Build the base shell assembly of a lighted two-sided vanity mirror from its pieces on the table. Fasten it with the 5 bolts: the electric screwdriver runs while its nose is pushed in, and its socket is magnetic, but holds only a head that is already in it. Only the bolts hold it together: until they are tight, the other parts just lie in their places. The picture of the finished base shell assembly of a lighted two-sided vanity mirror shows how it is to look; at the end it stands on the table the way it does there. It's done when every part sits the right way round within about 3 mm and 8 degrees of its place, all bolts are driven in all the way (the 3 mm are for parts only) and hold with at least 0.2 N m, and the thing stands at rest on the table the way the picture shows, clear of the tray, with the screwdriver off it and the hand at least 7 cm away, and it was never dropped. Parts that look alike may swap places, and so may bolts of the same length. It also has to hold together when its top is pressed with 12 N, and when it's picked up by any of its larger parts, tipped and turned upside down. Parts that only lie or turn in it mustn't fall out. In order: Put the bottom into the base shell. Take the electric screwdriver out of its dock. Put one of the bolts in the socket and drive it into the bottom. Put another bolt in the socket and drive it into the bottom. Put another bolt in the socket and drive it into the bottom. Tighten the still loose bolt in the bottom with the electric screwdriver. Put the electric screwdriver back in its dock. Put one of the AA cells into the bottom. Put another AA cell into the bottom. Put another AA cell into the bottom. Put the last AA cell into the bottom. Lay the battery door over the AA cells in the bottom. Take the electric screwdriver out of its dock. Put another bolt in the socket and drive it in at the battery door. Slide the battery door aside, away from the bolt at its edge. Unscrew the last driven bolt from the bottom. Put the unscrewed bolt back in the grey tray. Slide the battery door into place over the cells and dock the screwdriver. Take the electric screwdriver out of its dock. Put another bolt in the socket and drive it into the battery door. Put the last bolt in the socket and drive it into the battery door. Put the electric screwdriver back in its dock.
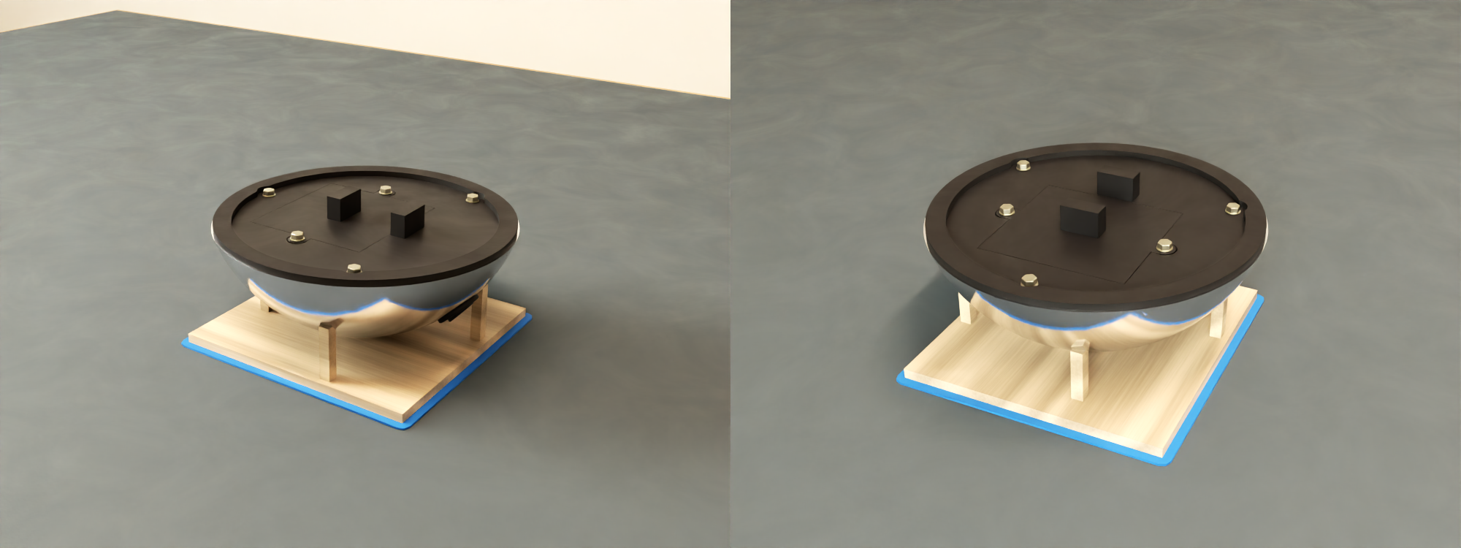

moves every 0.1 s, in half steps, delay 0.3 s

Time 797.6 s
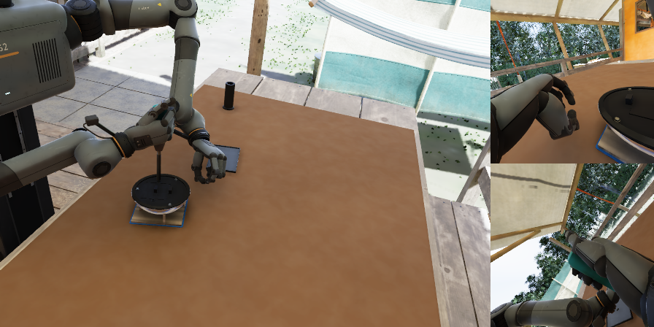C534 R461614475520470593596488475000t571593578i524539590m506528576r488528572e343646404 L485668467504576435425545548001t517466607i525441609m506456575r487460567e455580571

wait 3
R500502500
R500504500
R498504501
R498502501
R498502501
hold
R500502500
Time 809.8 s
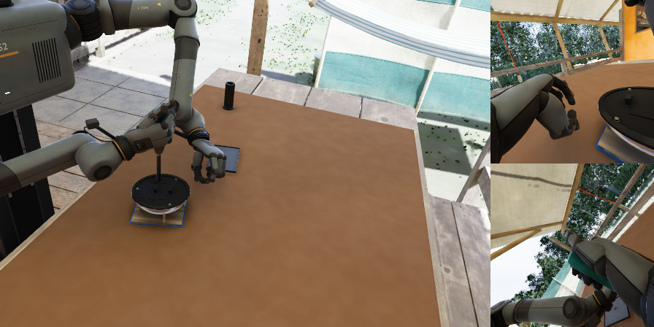C534 R461616475519471594596487476000t571593578i524539590m506528576r488528572e345643402 L484668467504576435425546548001t517466607i525441609m506456575r487460567e455580571

R499510496
hold
R499512496
hold
R501512497
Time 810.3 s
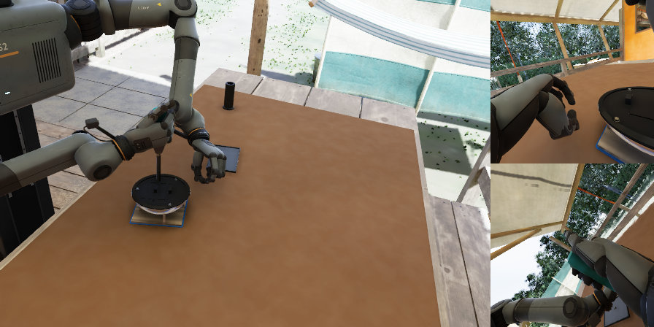C534 R461616475519471594596486476000t571593578i524539590m506528577r488528572e344643401 L484668467504576435425546548001t517466607i525441609m506456575r487460567e455580571

R502512495
hold
hold
R503512497
hold
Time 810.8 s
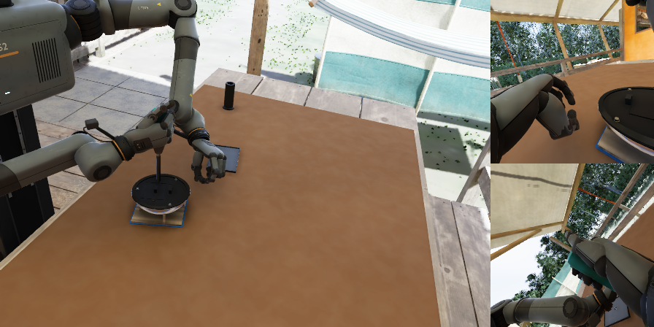C534 R461616475519471594596486476000t571593578i524539590m506528577r488528572e344643401 L484668467504576435425546548001t517466607i525441609m506456575r487460567e455580571

R503510497
hold
R501512497
R502512499
hold
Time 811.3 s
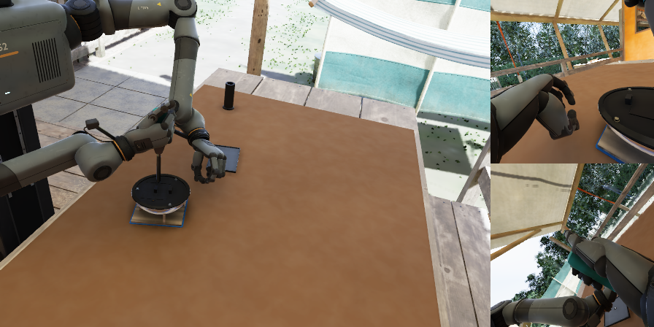C534 R461616475519470594596487476000t571593578i524539590m506528577r488528572e345643401 L484668467504576435425546548001t517466607i525441609m506456575r487460567e455580571

hold
hold
R499512498
hold
Rr500501494
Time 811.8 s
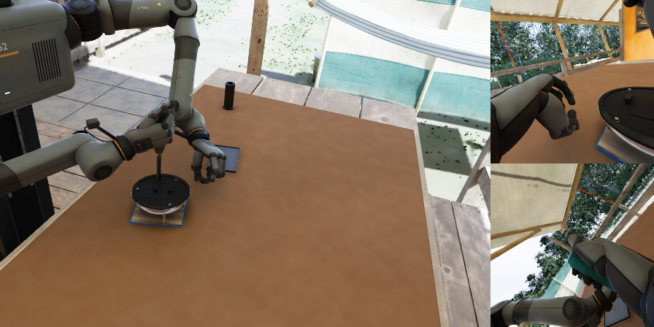C534 R461616475520471594596487476000t571593578i524539590m506528577r488528572e345644402 L484668467504576435425546548001t517466607i525441609m506456575r487460567e455580571

hold
R501510496
hold
hold
hold
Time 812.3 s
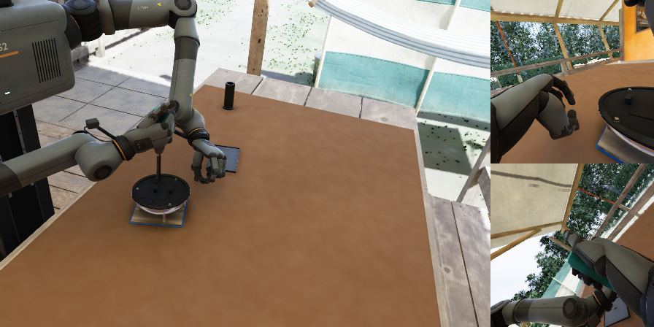C534 R461616475519471594596487476000t571593578i524539590m506528577r488528572e345643402 L484668467504576435425546548001t517466607i525441609m506456575r487460567e455580571

hold
hold
hold
hold
hold
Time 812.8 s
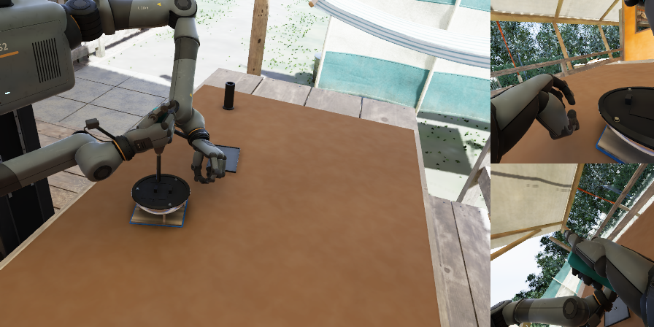C534 R461616475519470594596487476000t571593578i524539590m506528577r488528572e345643401 L484668467504576435425546548001t517466607i525441609m506456575r487460567e455580571

hold
R499512498
hold
R497512499
R499512496
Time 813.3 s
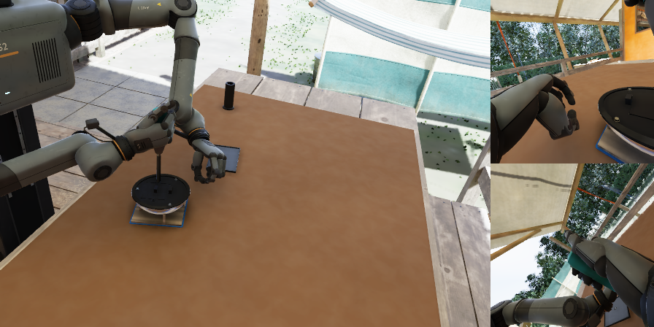C534 R461616475519470594596487476000t571593578i524539590m506528577r488528572e345643401 L484668467504576435425546548001t517466607i525441609m506456575r487460567e455580571

hold
hold
hold
R502512495
hold
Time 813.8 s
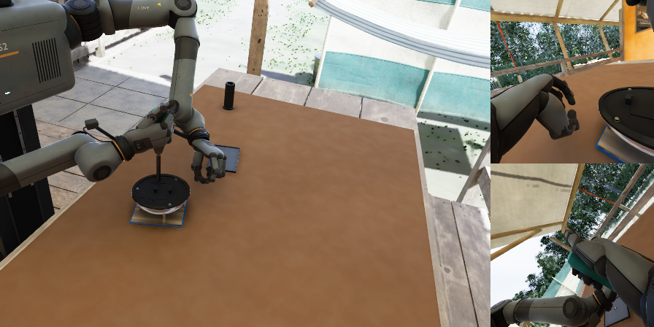C534 R461616475519471594596486476000t571593578i524539590m506528577r488528572e344643401 L484668467504576435425546548001t517466607i525441609m506456575r487460567e455580571

R503512497
hold
R503512497
R504510499
hold
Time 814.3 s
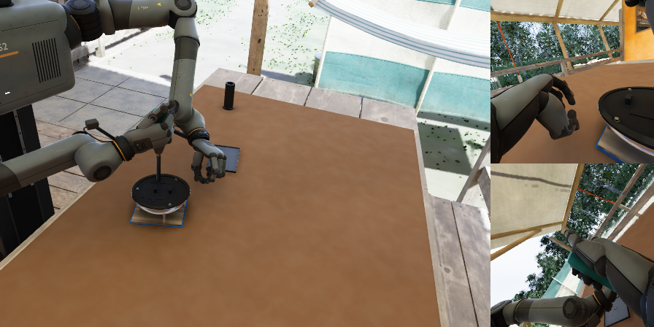C534 R461616475519470594596487476000t571593578i524539590m506528577r488528572e345643401 L484668467504576435425546548001t517466607i525441609m506456575r487460567e455580571

R502512499
hold
R500512500
hold
R499510498
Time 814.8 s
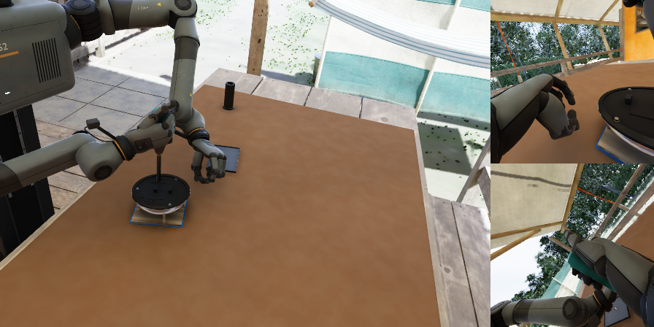C534 R461616475520471594596487476000t571593578i524539590m506528577r488528572e345644402 L484668467504576435425546548001t517466607i525441609m506456575r487460567e455580571

hold
R499510498
R497512499
hold
R499512496
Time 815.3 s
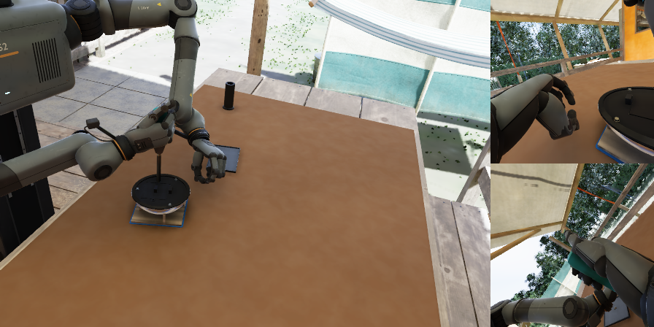C534 R461616475519471594596487476000t571593578i524539590m506528577r488528572e345644402 L484668467504576435425546548001t517466607i525441609m506456575r487460567e455580571

hold
R501510496
hold
R501512497
R501512497
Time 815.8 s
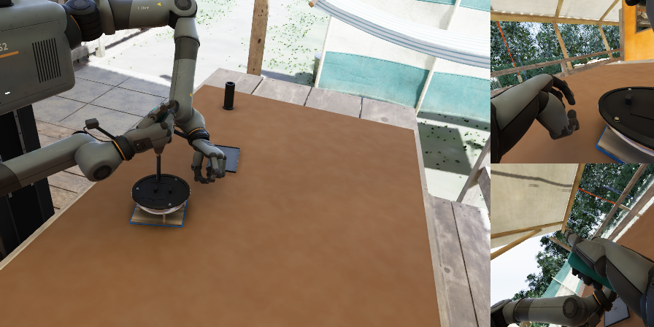C534 R461616475519471594596486476000t571593578i524539590m506528577r488528572e344643401 L484668467504576435425546548001t517466607i525441609m506456575r487460567e455580571

hold
hold
hold
hold
R501512497
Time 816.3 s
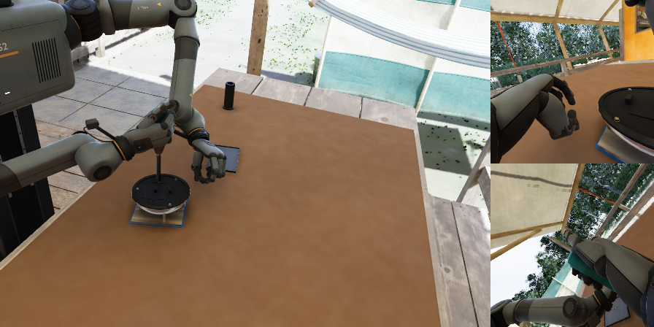C534 R461616475519471594596486476000t571593578i524539590m506528577r488528572e345643401 L484668467504576435425546548001t517466607i525441609m506456575r487460567e455580571

hold
hold
hold
R501512496
hold
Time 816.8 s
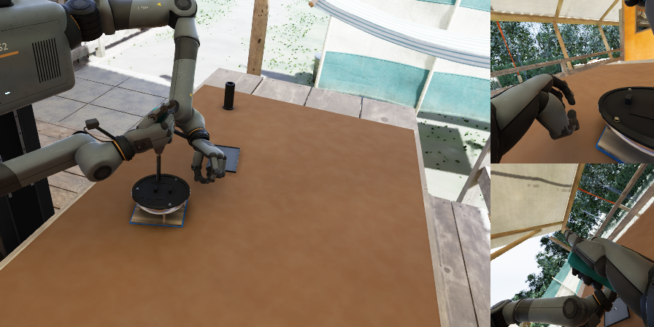C534 R461616475519471594596486476000t571593578i524539590m506528577r488528572e345643401 L484668467504576435425546548001t517466607i525441609m506456575r487460567e455580571

R501512496
R502512495
hold
R503512497
hold
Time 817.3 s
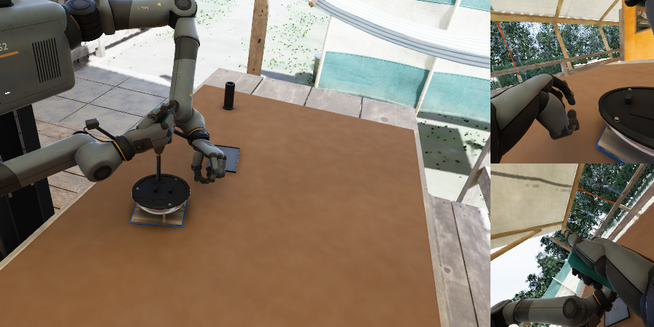C534 R461616475519470594596486476000t571593578i524539590m506528577r488528572e345643401 L484668467504576435425546548001t517466607i525441609m506456575r487460567e455580571

R502510499
hold
R502512499
R500512500
hold
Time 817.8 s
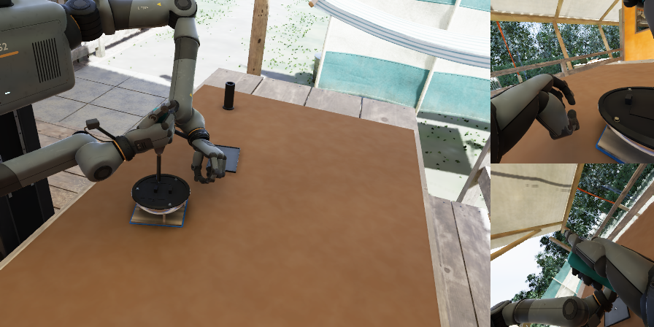C534 R461616475519470594596487476000t571593578i524539590m506528577r488528572e345643401 L484668467504576435425546548001t517466607i525441609m506456575r487460567e455580571

hold
R499510498
hold
R497512499
hold
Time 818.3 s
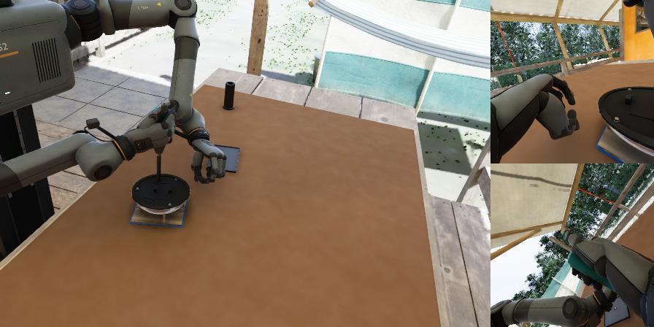C534 R461616475519471594596487476000t571593578i524539590m506528577r488528572e345644402 L484668467504576435425546548001t517466607i525441609m506456575r487460567e455580571

hold
R499510496
R499512496
R499512496
R501512496
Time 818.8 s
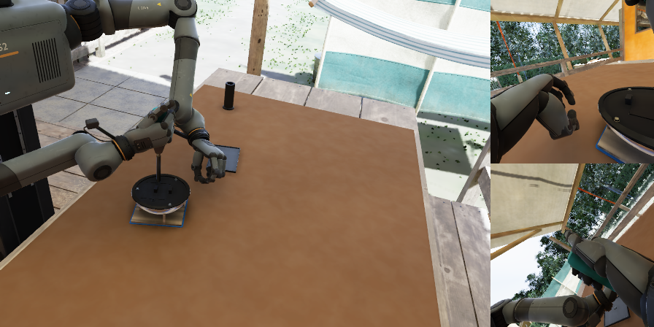C534 R461616476519471594596486476000t571593578i524539590m506528577r488528572e344643401 L484668467504576435425546548001t517466607i525441609m506456575r487460567e455580571

hold
R502512495
hold
hold
R501510497
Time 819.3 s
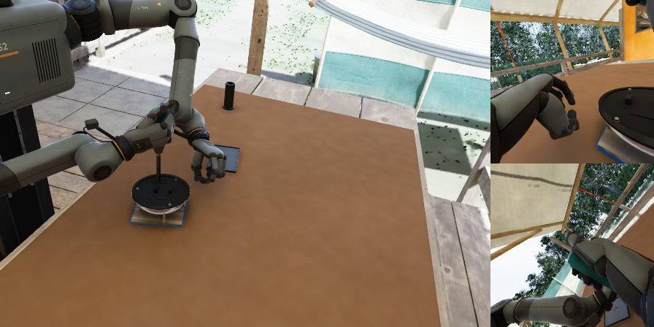C534 R461616475519471594596486476000t571593578i524539590m506528577r488528572e345643401 L484668467504576435425546548001t517466607i525441609m506456575r487460567e455580571

hold
hold
hold
hold
hold
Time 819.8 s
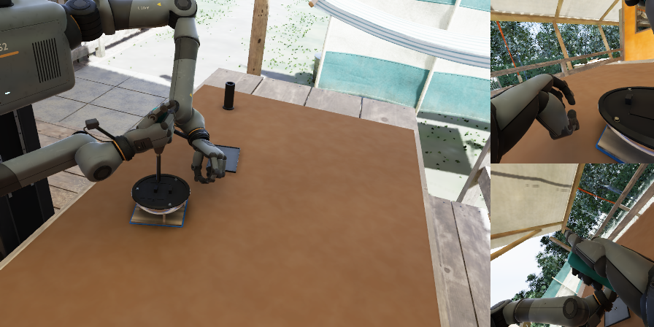C534 R461616475519470594596486476000t571593578i524539590m506528577r488528572e345643401 L484668467504576435425546548001t517466607i525441609m506456575r487460567e455580571

hold
hold
hold
hold
R501512497
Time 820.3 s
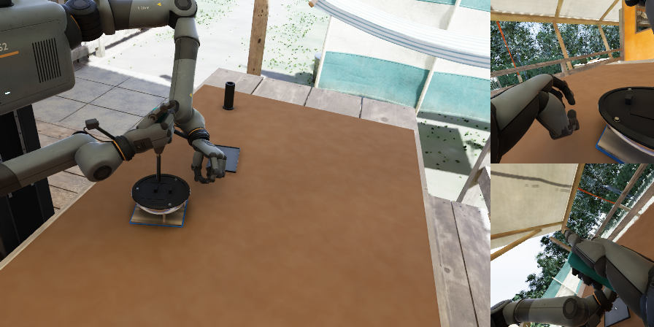C534 R461616475519470594596486476000t571593578i524539590m506528577r488528572e344643401 L484668467504576435425546548001t517466607i525441609m506456575r487460567e455580571

hold
R504512499
R504512499
hold
R502510499
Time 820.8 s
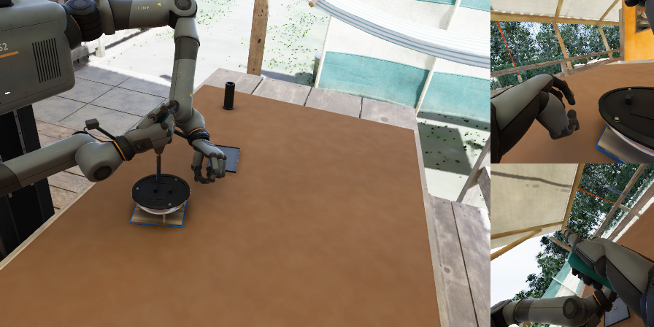C534 R461616475519471594596486476000t571593578i524539590m506528577r488528572e345643401 L484668467504576435425546548001t517466607i525441609m506456575r487460567e455580571

R500510500
hold
R499512498
R497512499
hold
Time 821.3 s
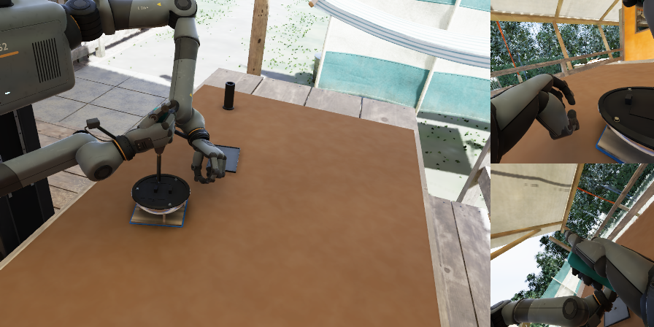C534 R461616475519471594596487476000t571593578i524539590m506528577r488527572e345644402 L484668467504576435425546548001t517466607i525441609m506456575r487460567e455580571

hold
R499510496
R499512496
R499512496
R499512496
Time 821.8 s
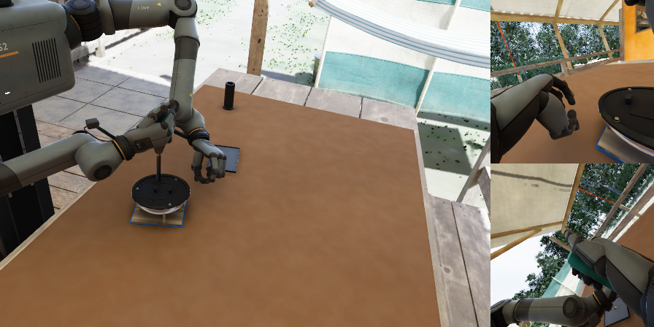C534 R461616476519471594596486476000t571593578i524539590m506528577r488527572e344643401 L484668467504576435425546548001t517466607i525441609m506456575r487460567e455580571

R501512496
hold
R502512493
hold
R502510495
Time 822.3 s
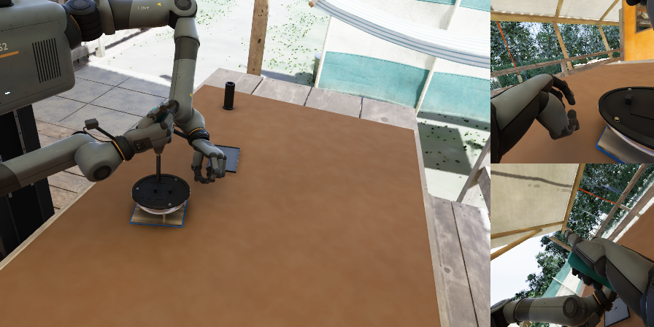C534 R461616475519471594596486476000t571593578i524539590m506528577r488527572e345643401 L484668467504576435425546548001t517466607i525441609m506456575r487460567e455580571

hold
R503512497
hold
hold
R502510499
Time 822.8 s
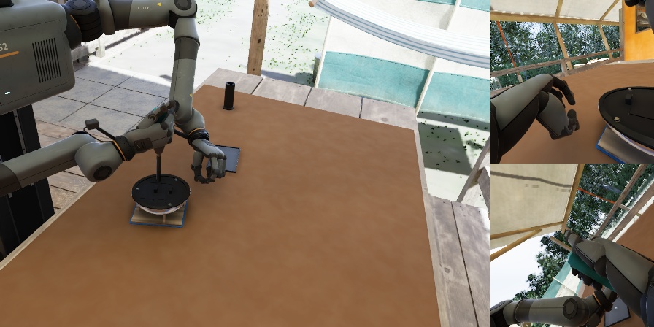C534 R461616475519470594596486476000t571593578i524539590m506528577r488527572e345643401 L484668467504576435425546548001t517466607i525441609m506456575r487460567e455580571

R502512499
R499512498
hold
hold
hold
